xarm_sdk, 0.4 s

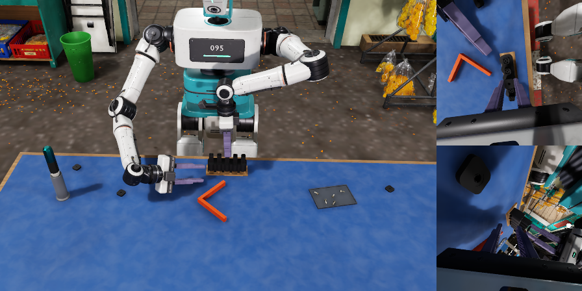R 435 -47 43, -43 84 -34, -52 8 85, 41. L 368 52 99, 8 6 -100, -100 -1 -8, 27. Base. Camera 1529 54 1082, -77 -2 -64, -4 100 1
right.set_servo_cartesian([434.8, -47.3, 43.5, 111.9, 23.6, -143.8])
right.set_gripper_position(269)
left.set_servo_cartesian([368.2, 52.3, 99.3, -175.6, 3.2, -89.3])
left.set_gripper_position(178)
base.move(0.0, 0.0, 0.0)

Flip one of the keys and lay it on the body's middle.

right.set_servo_cartesian([434.8, -47.3, 43.7, 111.9, 23.6, -143.8])
left.set_servo_cartesian([368.2, 47.8, 93.4, -174.9, 4.5, -89.2])
left.set_gripper_position(0)
